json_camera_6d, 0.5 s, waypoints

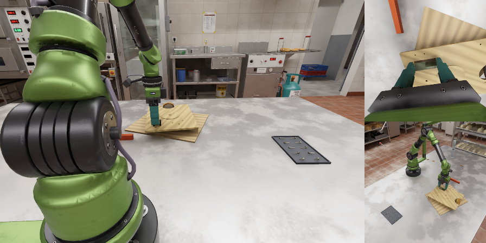R -102 -14 636, 0 91 42, -14 -42 90, 56. Camera 314, -1 -90 -43
{"arm": {"position": [-0.102, -0.014, 0.636], "rotation": [-0.990, 0.063, -0.126, -0.141, -0.416, 0.899], "gripper": 0.056}}

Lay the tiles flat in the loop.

{"arm": {"position": [-0.102, -0.005, 0.640], "rotation": [-0.990, 0.062, -0.126, -0.141, -0.418, 0.898], "gripper": 0.052}}
